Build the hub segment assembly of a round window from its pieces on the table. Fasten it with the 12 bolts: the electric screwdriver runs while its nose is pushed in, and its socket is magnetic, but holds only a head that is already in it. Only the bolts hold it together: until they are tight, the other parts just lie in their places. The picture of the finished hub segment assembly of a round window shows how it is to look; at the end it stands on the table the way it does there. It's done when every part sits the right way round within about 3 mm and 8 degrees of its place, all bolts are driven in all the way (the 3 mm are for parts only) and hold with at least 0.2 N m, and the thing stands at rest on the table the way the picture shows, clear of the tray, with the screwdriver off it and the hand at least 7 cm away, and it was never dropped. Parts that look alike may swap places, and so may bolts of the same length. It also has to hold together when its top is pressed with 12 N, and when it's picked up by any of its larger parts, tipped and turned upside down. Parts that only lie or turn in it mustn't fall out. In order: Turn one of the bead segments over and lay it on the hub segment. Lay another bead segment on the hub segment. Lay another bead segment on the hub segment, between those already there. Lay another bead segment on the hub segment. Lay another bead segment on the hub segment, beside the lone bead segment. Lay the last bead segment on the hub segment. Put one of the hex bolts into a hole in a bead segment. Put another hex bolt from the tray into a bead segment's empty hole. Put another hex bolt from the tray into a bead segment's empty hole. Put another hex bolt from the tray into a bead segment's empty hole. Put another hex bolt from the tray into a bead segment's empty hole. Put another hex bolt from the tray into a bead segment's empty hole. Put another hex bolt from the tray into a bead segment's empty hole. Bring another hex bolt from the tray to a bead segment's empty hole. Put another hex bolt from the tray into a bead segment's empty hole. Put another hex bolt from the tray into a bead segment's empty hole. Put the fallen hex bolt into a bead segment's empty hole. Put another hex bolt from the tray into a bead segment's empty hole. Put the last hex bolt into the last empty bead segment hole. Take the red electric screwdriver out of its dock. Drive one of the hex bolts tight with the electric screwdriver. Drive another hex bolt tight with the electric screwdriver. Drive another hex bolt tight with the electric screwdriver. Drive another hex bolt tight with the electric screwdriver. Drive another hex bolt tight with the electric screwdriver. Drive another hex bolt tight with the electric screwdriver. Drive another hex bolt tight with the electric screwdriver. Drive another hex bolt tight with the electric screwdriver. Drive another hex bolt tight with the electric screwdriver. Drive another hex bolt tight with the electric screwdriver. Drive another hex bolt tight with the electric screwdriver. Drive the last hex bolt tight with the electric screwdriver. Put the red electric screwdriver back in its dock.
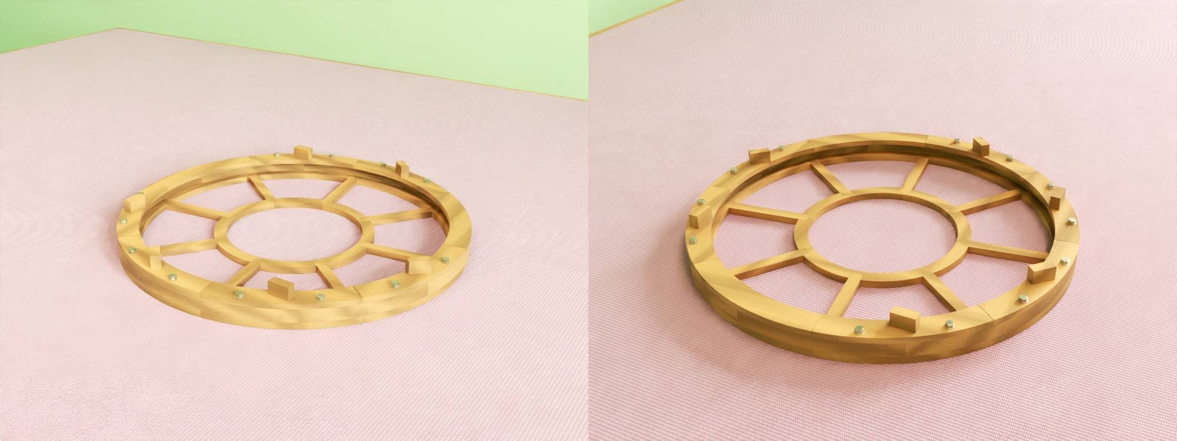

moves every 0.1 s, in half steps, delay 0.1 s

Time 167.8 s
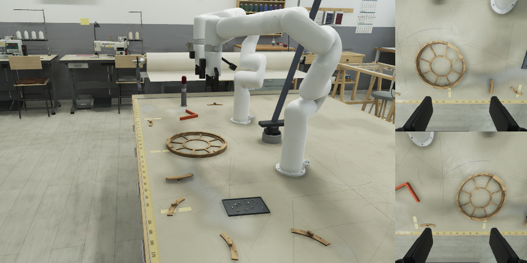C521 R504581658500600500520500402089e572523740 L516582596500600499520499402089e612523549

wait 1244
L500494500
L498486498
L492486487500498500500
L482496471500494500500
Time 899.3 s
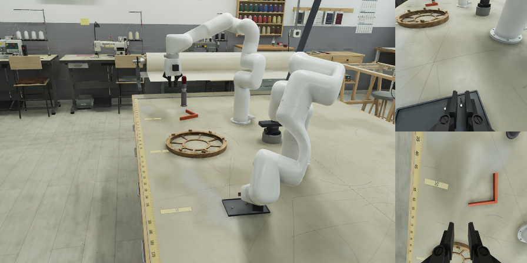C521 R464608726500600500589500545024e568522732 L552656498506557582600499493012e590544509

L500504500
L500504502
L500500500
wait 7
L502502502500500500488
hold
hold
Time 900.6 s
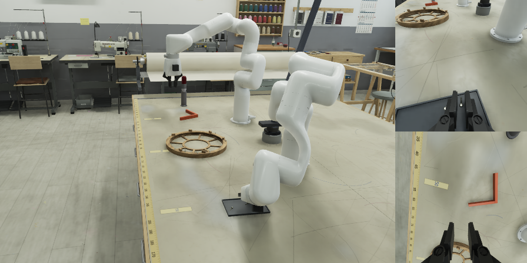C521 R464608726500600500589500545024e568522732 L552657498506558582600500493012e590545509

hold
L500502500
hold
hold
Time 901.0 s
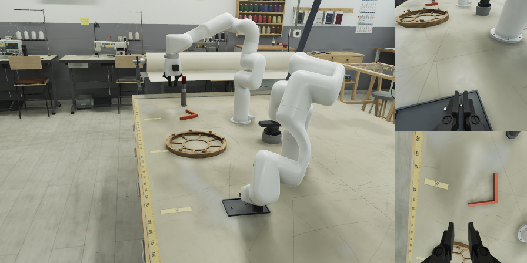C521 R464608726500600500589500545024e568522732 L552657498506557582600499493006e590545509

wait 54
L500500500
L498492502
L493484505
L480476513496502501500
L467472524492506501500
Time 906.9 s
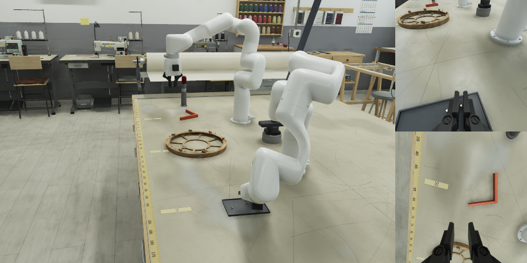C521 R464608726500600500589500545024e568522732 L551655498506558581600499493006e590544509

L451470536486512502500
L441474547481518504500
L434476554477520503500
L436480558477518503500
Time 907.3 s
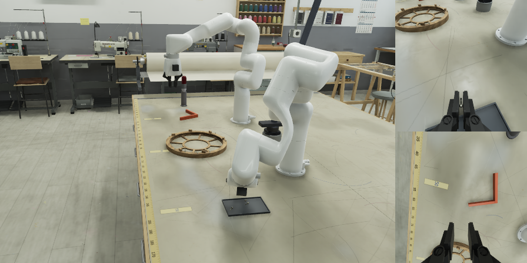C521 R464608726500600500589500545024e568522732 L540649507512567574599500483006e587537518

L439484562477518505500
L442490569479518507500
L441490577479518507500
L445490577479516507500
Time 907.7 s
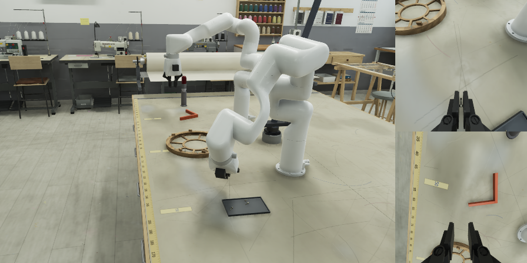C521 R464608726500600500589500545024e568522732 L527646521519578560595500470006e584531529

L449488582479518509500
L455488583479518509500
L463494582481518509500
L468496585481516509500
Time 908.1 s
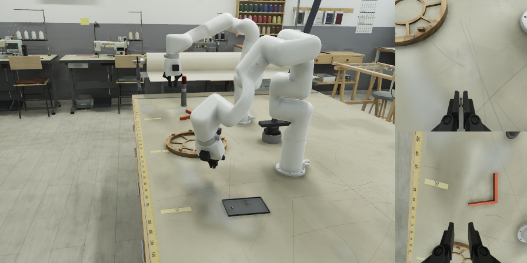C521 R464608726500600500589500545024e568522732 L517644538521587545591500458006e584527541

L474496587483516510500
L476494590482516512500
L482496592482518512500
L488496591482518514500
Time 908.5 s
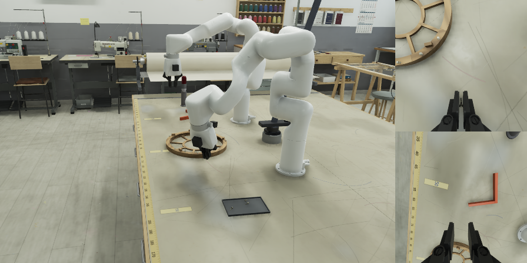C521 R464608726500600500589500545024e568522732 L511643557519593530585500447006e585524551

L495498594484516514500
L497500594484516514500
L500502591484516512500
L505502596484518514500
